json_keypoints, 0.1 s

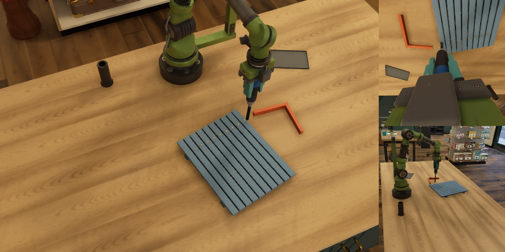R 344 105 202, 1 0 -100, 18 -98 0, 32. Camera 1026 -385 1171, -53 22 -82, 38 92 -1
{"arm": {"points": [343.1, 105.6, 321.6, 339.7, 131.0, 201.6, 349.2, 79.9, 201.7]}}

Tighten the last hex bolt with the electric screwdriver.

{"arm": {"points": [341.0, 103.2, 320.6, 340.6, 112.9, 200.6, 344.2, 93.3, 200.7]}}
